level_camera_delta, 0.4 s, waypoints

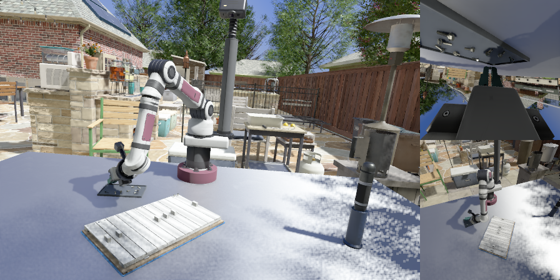R -326 367 888, -54 53 65, -76 1 -64, 6. Camera 396, 2 21 98, 100 -7 0

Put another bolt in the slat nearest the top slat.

R561463459464500462494
